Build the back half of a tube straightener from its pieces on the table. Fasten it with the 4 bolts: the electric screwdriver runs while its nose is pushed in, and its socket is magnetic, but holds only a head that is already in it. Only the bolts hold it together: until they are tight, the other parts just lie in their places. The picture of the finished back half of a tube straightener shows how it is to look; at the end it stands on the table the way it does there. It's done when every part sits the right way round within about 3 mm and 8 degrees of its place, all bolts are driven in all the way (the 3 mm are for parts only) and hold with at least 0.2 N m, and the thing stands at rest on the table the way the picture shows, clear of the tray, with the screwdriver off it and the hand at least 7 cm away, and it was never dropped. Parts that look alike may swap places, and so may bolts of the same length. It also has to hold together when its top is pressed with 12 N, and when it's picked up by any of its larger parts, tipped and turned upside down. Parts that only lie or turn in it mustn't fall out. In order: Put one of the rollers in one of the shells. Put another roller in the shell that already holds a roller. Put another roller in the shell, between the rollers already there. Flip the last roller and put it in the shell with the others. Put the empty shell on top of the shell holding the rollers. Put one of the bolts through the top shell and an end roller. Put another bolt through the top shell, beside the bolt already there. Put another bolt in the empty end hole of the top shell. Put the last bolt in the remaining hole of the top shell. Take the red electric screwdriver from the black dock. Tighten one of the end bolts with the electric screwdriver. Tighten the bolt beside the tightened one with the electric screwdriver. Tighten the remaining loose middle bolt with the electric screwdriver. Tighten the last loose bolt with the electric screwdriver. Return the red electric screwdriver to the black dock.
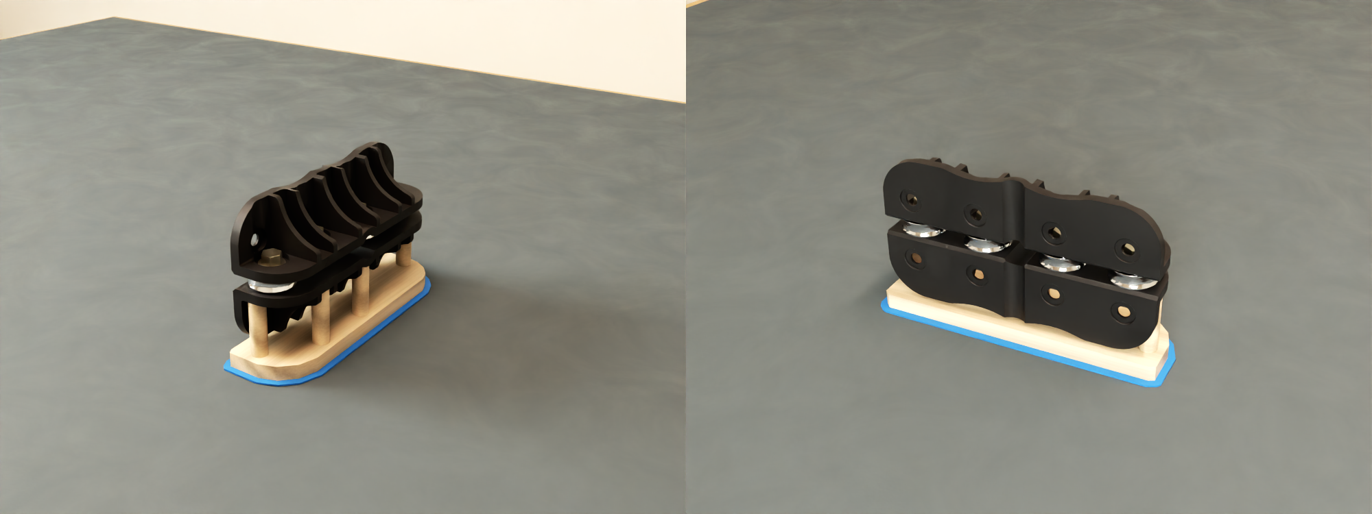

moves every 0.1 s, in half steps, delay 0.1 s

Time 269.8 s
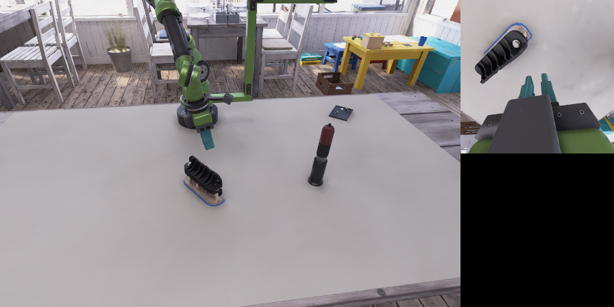C536 R490622435519598505471501596019e452523491

R585504563502494496500
R586502564502494496500
R585498563502494496500
R585496563502494496500e528492512
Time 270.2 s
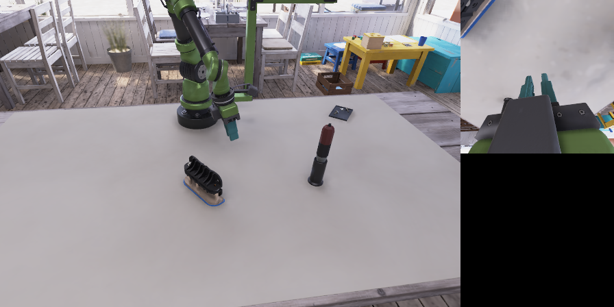C536 R509622448521597507466500594019e459520494

R588496563502494496500
R590498562502496496500
R588500560501496494500
R587500561501494494500e524504486
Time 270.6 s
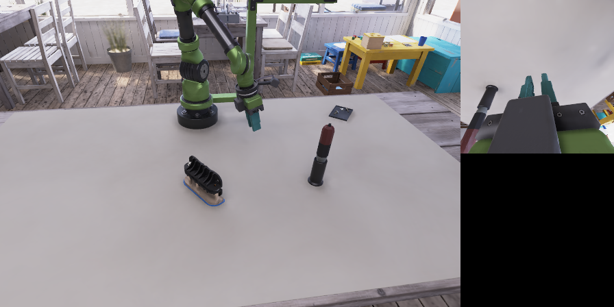C536 R530622463523597509462500593019e467519496

R588500563502494496500
R588500563502494496500
R586500564502494496500
R586500564502494496500
